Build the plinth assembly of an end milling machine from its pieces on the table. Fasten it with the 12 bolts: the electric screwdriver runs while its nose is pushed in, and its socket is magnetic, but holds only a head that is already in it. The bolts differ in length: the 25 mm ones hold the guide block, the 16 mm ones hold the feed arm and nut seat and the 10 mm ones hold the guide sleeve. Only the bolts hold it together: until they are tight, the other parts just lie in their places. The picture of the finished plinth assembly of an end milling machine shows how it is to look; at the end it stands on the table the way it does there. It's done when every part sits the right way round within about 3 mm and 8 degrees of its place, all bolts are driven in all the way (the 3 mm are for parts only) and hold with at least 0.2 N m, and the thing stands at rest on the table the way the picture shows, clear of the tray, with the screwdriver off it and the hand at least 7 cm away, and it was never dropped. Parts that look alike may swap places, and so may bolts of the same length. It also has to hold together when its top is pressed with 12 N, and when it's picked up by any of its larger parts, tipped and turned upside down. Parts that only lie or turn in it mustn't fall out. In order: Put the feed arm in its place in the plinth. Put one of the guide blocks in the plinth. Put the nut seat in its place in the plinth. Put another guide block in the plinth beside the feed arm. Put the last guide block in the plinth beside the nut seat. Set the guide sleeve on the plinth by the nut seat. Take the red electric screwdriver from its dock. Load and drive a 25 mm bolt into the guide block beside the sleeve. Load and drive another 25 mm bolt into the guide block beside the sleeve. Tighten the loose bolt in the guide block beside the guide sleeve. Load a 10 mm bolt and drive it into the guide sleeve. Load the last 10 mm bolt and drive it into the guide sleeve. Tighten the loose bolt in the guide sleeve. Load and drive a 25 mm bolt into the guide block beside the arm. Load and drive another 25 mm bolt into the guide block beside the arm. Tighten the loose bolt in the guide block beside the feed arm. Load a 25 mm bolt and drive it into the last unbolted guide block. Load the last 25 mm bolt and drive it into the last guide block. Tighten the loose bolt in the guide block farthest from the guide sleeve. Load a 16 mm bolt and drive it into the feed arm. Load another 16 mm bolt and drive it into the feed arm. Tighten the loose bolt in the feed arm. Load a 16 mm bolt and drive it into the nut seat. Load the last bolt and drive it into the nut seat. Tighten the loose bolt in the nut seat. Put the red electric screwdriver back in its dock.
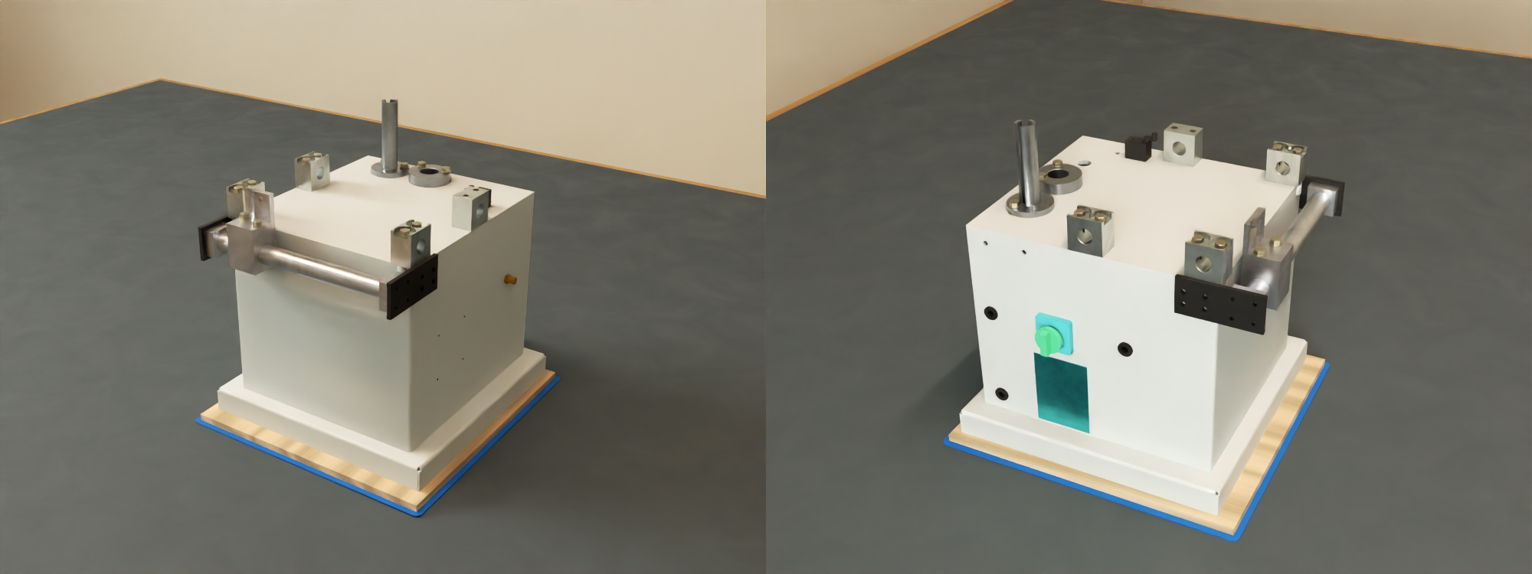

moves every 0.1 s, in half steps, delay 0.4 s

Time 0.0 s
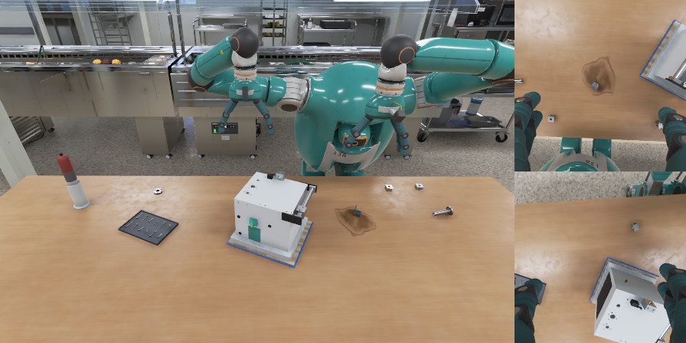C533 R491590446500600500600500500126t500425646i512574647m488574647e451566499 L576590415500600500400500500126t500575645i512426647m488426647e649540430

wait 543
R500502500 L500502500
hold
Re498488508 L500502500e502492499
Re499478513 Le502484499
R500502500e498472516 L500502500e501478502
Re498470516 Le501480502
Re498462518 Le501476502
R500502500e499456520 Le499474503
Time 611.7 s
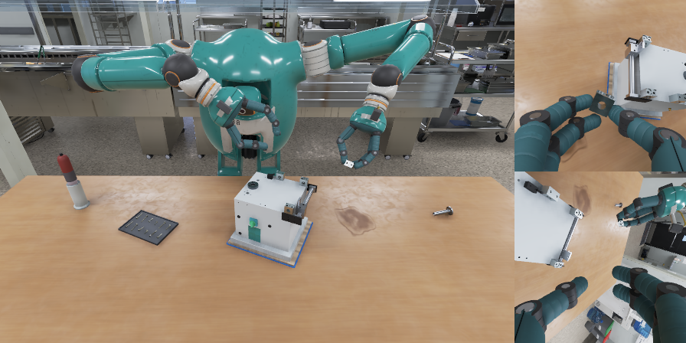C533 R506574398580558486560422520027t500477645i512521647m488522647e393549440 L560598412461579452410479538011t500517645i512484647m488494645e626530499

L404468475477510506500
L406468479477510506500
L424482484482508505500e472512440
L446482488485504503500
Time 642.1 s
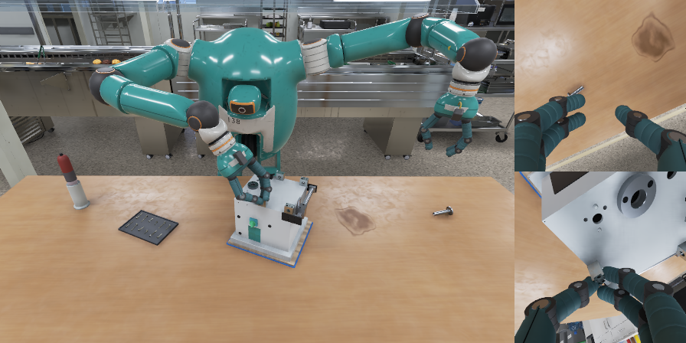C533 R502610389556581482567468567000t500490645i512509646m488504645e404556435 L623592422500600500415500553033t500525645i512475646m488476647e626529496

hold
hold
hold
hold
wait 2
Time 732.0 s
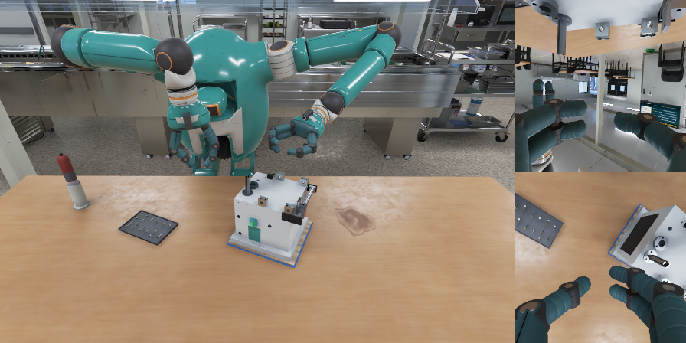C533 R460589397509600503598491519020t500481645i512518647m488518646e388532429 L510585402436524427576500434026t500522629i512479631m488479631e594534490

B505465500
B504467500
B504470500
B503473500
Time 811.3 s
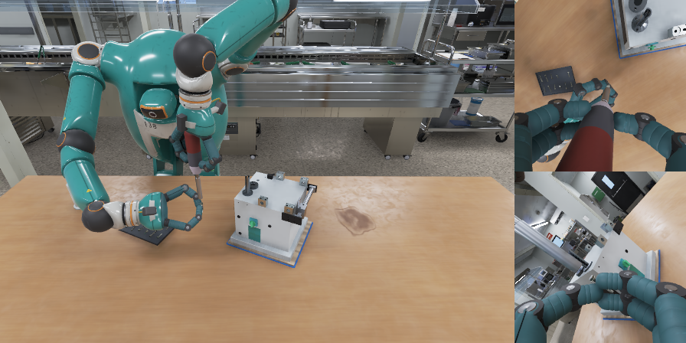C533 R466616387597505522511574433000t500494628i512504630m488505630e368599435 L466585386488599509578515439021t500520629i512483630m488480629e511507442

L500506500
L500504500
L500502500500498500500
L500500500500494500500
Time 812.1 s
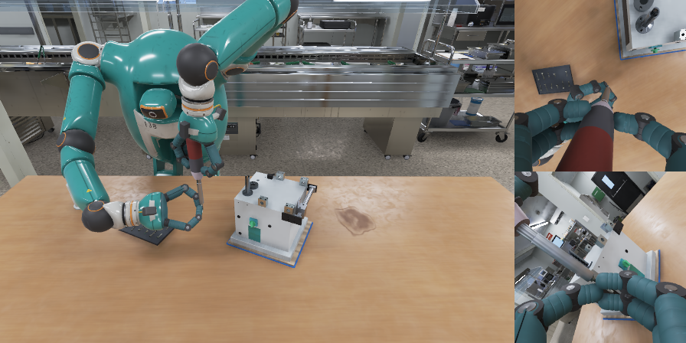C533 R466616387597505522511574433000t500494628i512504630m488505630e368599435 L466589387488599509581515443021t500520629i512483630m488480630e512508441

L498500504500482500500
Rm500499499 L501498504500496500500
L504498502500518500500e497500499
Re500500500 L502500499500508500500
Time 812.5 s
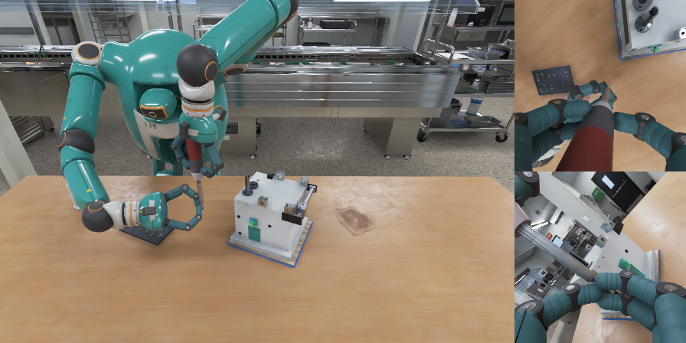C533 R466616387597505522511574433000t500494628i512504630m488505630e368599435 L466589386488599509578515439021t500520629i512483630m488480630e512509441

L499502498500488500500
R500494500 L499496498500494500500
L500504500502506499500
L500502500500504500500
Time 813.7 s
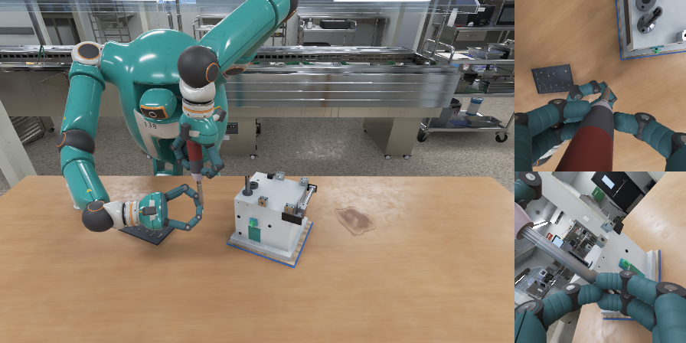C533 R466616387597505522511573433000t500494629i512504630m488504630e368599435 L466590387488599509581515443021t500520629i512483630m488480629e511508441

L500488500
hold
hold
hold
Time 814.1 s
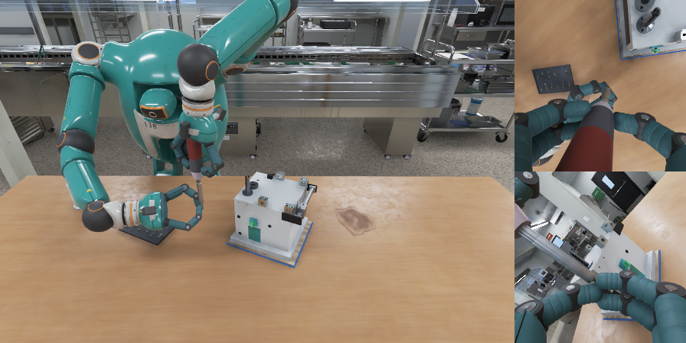C533 R466616387597505522511573433000t500494629i512504630m488504630e368599435 L466588387488599509580515443021t500520629i512483630m488480630e512507442

hold
hold
hold
hold
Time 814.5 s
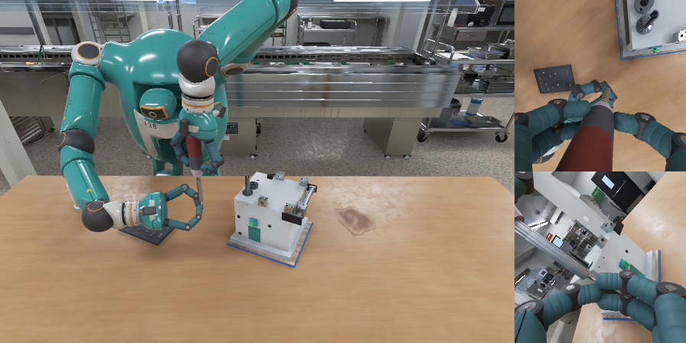C533 R466616387597505522511573433000t500494629i512504630m488504630e368599435 L466587387488599509580515443021t500520629i512483630m488480630e511507442

hold
hold
hold
hold
hold
hold
hold
hold
Li500511494
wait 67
Rm500499500 L500496500
Rt500500499i500501500m500501500 L500494500
Rt500499500i500502500m500502500 L500490500
Rt500489502i500512501m500511501 L500486500
Rt500493502i500507501m500508501 L500482500
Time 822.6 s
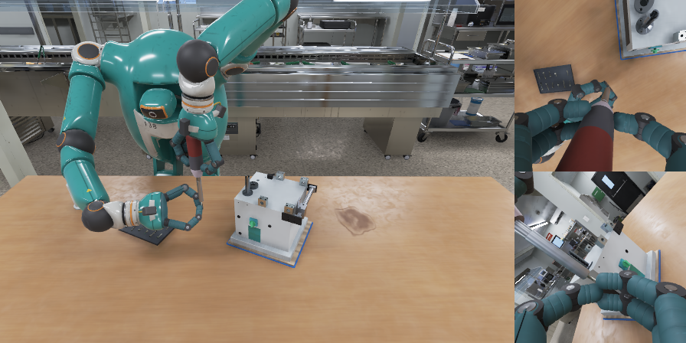C533 R466616387597505522511574433000t500494629i512504630m488504630e368599435 L466587387488599509580515443021t500520629i512483630m488480630e511507442

R498502501t500489501i500510501m500510501 L501478502
Rt500498500i500503500m500503500 L501476502
R492504498t500492501i500509500m500508500 L510478501500504500500
R483506497t500498500i500501500m500501500 L524482500500508500500
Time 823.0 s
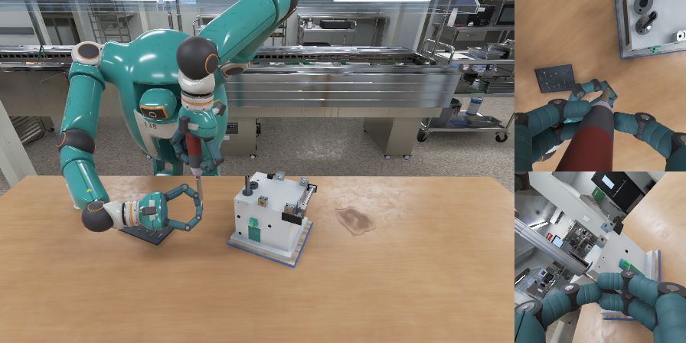C533 R466616387597505522511574433004t500489630i512510630m488509630e368599435 L466585387488599509580515443021t500520629i512483630m488480630e511506443

R472510497508502509500t500495500i500505500m500505500 L545486503500512500500
R467512501518504519500t500504499i500497500m500497500 L567490506500518500500
R462516508533506535500t500505498i500499499m500499499 L578490508500522500500
R462520516546512551500t500508497i500496498m500496498 L580490509502522499500
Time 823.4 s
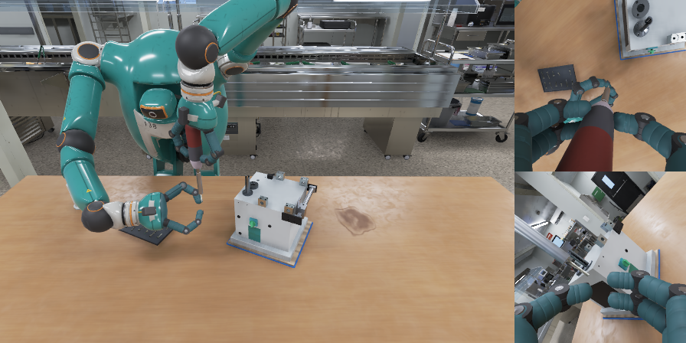C533 R465617387597505522511573433019t500481631i512517631m488517631e367599435 L468581387488599509579515441021t500520629i512483630m488480630e513505444

R463520517554518560500t500508496i500495497m500495497 L579488507501522497500
R463520517557526563500t500508496i500493497m500493497 L577488504499522498500
R463522520554532563500 L575490505500522500500
R463522520553538561500t500503499i500497499m500497499 L571494505500520500500
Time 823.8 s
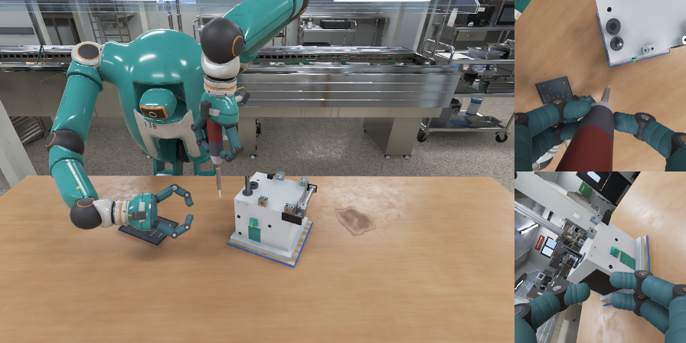C533 R458620388596521520493585448016t500484629i512517631m488517630e354596434 L482579388489599511570515431021t500520629i512483630m488480630e522507449

R463524520550544560500t500493504i500503503m500503503 L552504506500514500500
R465524519544550562500 L531512503500508500500
R465526519538556561500 L513514501
R465524519535560559500 L503512498
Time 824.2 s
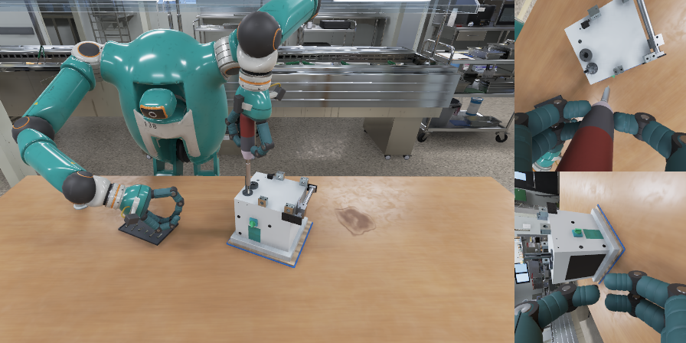C533 R449626392582555517446584489001t500492625i512510628m488510627e343580428 L499577389491599512558515420021t500520629i512483630m488480630e529510453

R465524519529564558500
R467526519523566557500
R466526518515570555500 L498498501
R466526518508572552500
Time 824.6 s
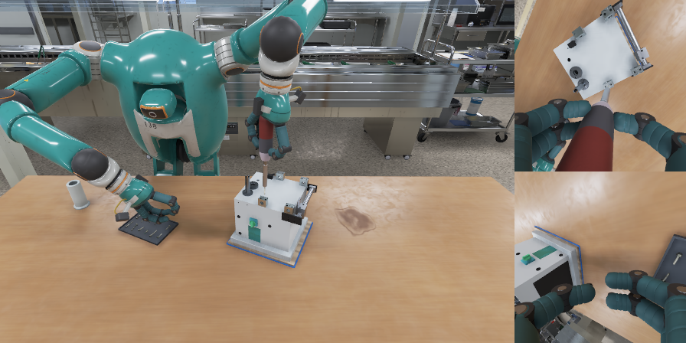C533 R441632396557582511422550538011t500485629i512513630m488513630e346560423 L505579390492599513554515417021t500520629i512483630m488480630e531512454

R470528516504566545500e576456502
R474530515501556538500
R482526509501538526500
R492520506499518513500
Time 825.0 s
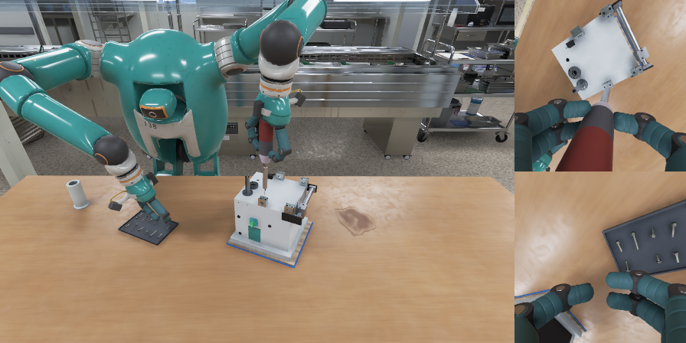C533 R433638400524597504440512579012t500485629i512514631m488514630e359545421 L505580390492599513554515417021t500520629i512483630m488480630e531512453

R497512502
hold
hold
hold
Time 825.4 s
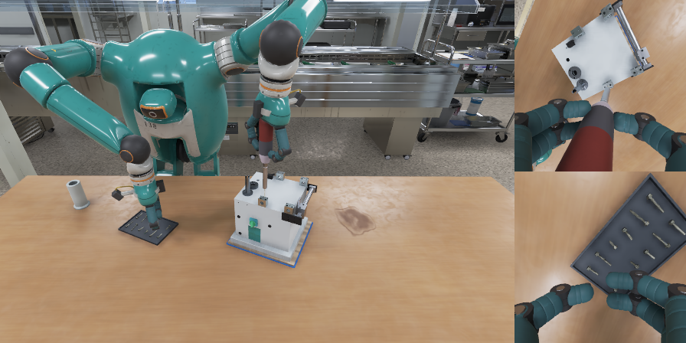C533 R427644402501600500470500595012t500485629i512514631m488514630e369543422 L505580390492599513554515417021t500520629i512483630m488480630e530512453

hold
hold
hold
hold
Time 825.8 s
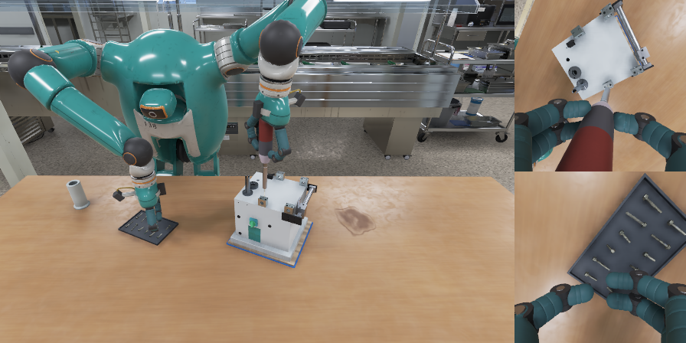C533 R427645402500600500470500595012t500485629i512514631m488514630e369543422 L505580390492599513554515417021t500520629i512483630m488480630e530512453

hold
hold
hold
hold
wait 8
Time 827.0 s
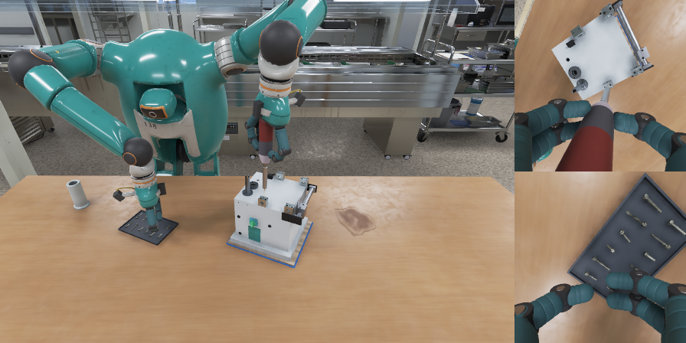C533 R427645402500600500470500595012t500485629i512514631m488514630e369543422 L505580390492599513554515417021t500520629i512483630m488480630e531512453

hold
hold
hold
hold
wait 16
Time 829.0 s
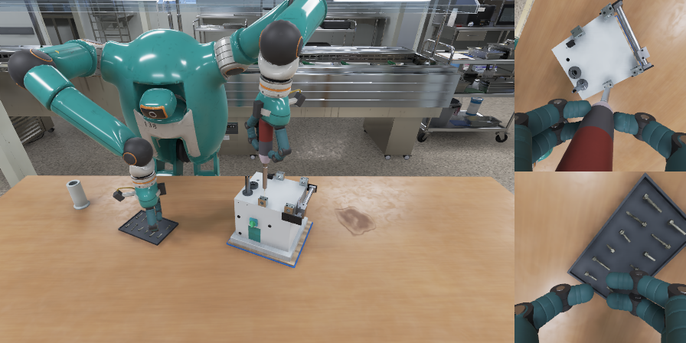C533 R427645402500600500470500595012t500485629i512514631m488514630e369543422 L505580390492599513554515417021t500520629i512483630m488480630e531512453

hold
hold
hold
hold
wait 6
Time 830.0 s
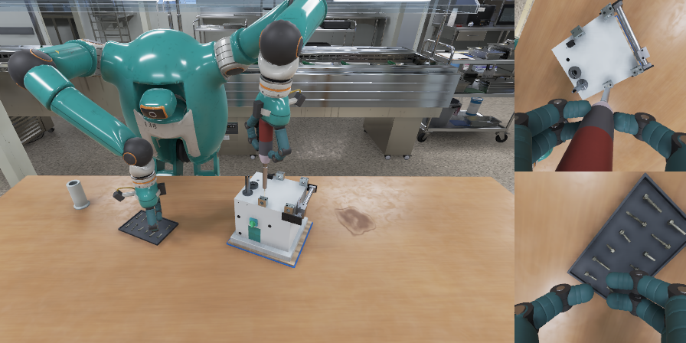C533 R427645402500600500470500595012t500485629i512514631m488514630e369543422 L505580390492599513554515417021t500520629i512483630m488480630e531512453

hold
hold
hold
hold
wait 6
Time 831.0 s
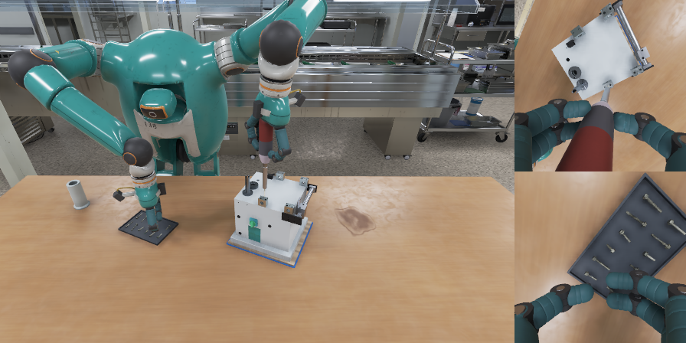C533 R427645402500600500470500595012t500485629i512514631m488514630e369543422 L505580390492599513554515417021t500520629i512483630m488480630e531512453

hold
hold
hold
hold
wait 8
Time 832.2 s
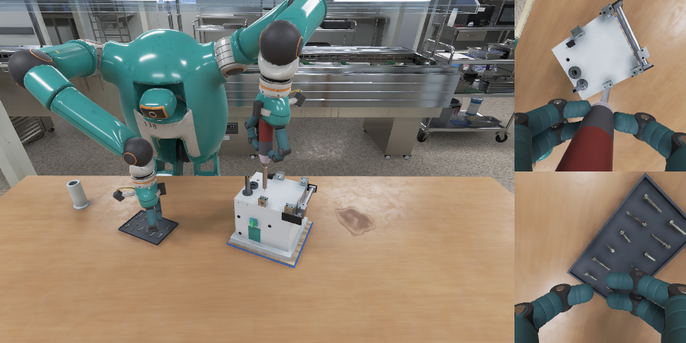C533 R427645402500600500470500595012t500485629i512514631m488514630e369543422 L505580390492599513554515417021t500520629i512483630m488480630e531512453

hold
hold
hold
hold
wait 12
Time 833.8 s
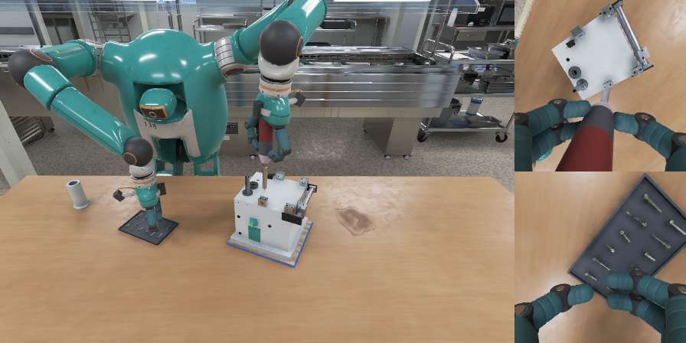C533 R427645402500600500470500595012t500485629i512514631m488514630e369543422 L505580390492599513554515417021t500520629i512483630m488480630e531512453

L503502501
L506506498498500501500
L504508499
L502508499
R500500500 L500506500
L500504500
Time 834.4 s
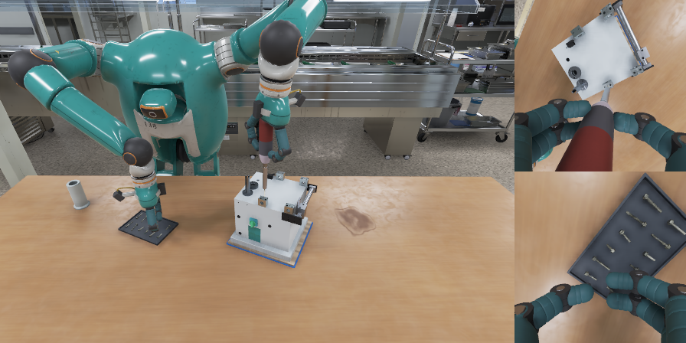C533 R427645402500600500470500595012t500485629i512514631m488514630e369543422 L505580390492599513554515417021t500520629i512483630m488480630e531512454

L500504500
L500506500
L498508501
L498508501
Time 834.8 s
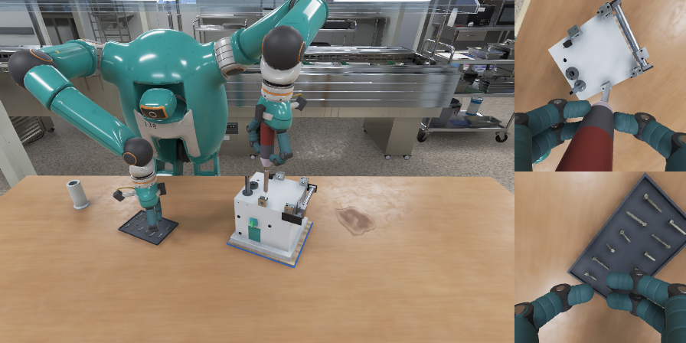C533 R427645402500600500470500595012t500485629i512514631m488514630e369543422 L505582390491599512554515417021t500520629i512483630m488480630e531513454

L500506500
L500506500
L498506501
L499508503
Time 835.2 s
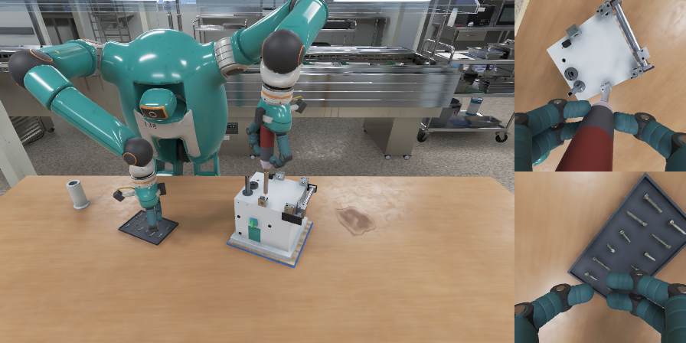C533 R427645402500600500470500595012t500485629i512514631m488514630e369543422 L505584390491599512554515417021t500520629i512483630m488480630e531514453

hold
L500504500
hold
L498500497
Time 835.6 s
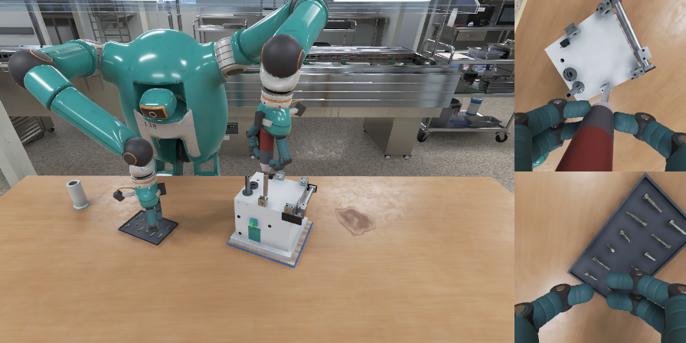C533 R427645402500600500470500595012t500485629i512514631m488514630e369543422 L505586390491599512554515417021t500520629i512483630m488480630e532514453

L501500497
L504500499
L502500503
hold
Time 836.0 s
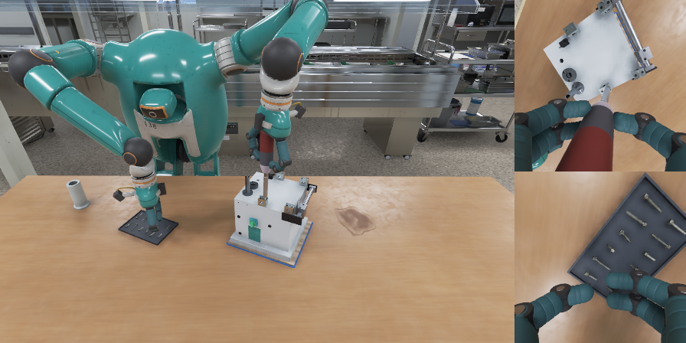C533 R427645402500600500470500595012t500485629i512514631m488514630e369543422 L505587390491599512554515417021t500520629i512483630m488480630e532514453

L498500504
L496500501
L499500498
L501502497
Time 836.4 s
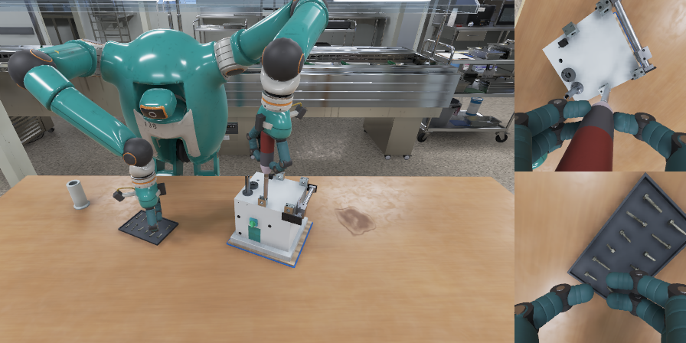C533 R427645402500600500470500595012t500485629i512514631m488514630e369543422 L505587390491599512554515417021t500520629i512483630m488480630e532514453

L503502498
hold
hold
L501502502
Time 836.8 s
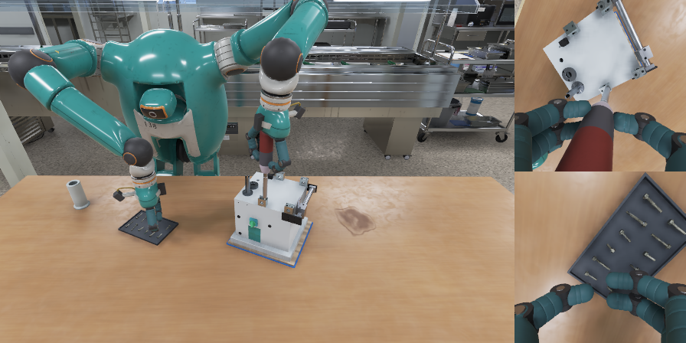C533 R427645402500600500470500595012t500485629i512514631m488514630e369543422 L505587390491599512554515417021t500520629i512483630m488480629e532514453

hold
hold
hold
hold
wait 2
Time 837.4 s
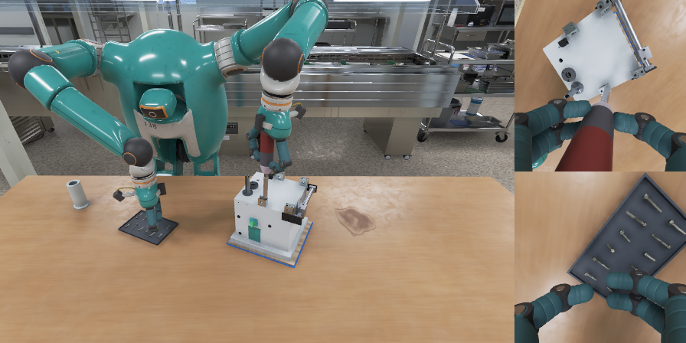C533 R427645402500600500470500595012t500485629i512514631m488514630e369543422 L505587390491599512554515417021t500520629i512483630m488480629e532515453

hold
hold
hold
hold
hold
hold
hold
L500502500
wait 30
Lm500510494
hold
hold
hold
hold
hold
hold
hold
hold
hold
hold
hold
hold
hold
hold
hold
hold
hold
hold
hold
hold
hold
hold
Lm500510495
hold
hold
hold
hold
hold
hold
Rt500501500
R499508498501502502500 L500504500
R496516498t500502500i500499500m500499500
R492526498500502500500t500502499i500499499 L498506501
R491532497t500503499i500497499m500497499 L498508501
R493532497500502500500t500504498i500496498m500496498 L500508500
R496526498i500497499m500497499 L500510500
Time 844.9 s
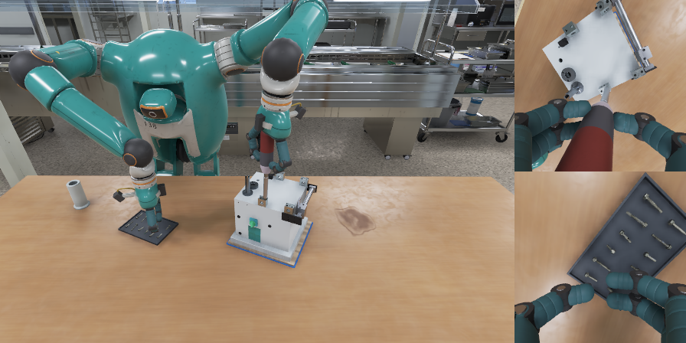C533 R427646402500600500471500596011t500486629i512514631m488514630e370544422 L505587390491599512554515417021t500519628i512483630m488480629e532515453

R499518498t500498501i500501501m500501501
R500512500t500497502 L500510500
R500506500
hold
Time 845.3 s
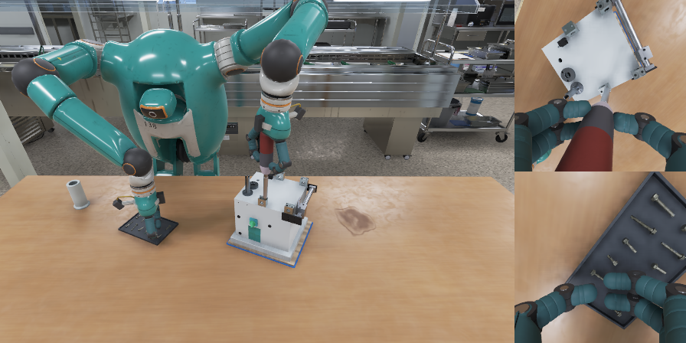C533 R425653401500600500472500596004t500490627i512510629m488510629e370549422 L505588390491599512554514417021t500520628i512483630m488480629e532515453

hold
hold
L500508500
hold
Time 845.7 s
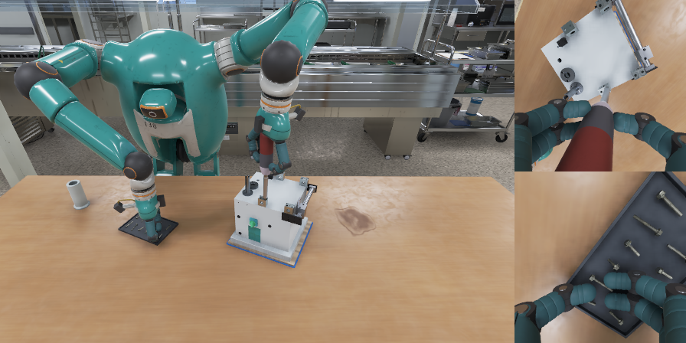C533 R425654402500600500472500596008t500487629i512512630m488512630e370550422 L505588390491599512554514417021t500520628i512483630m488480629e532515453

Rm500501501 L500508500
Rt500499501i500501501
L500508500
Rm500502501
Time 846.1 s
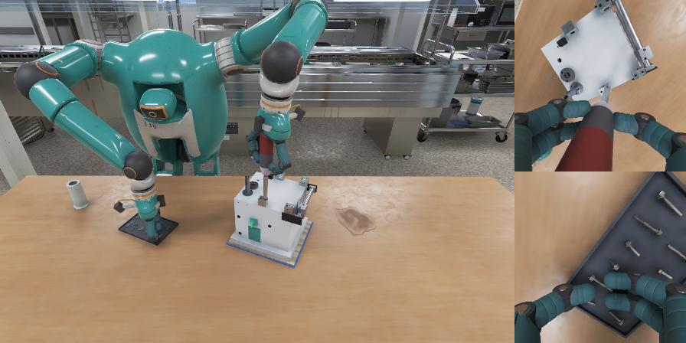C533 R425654402500600500472500596008t500487629i512512630m488512630e370550422 L505588390491599512554514417021t500520628i512483630m488480629e532515453

hold
hold
hold
hold
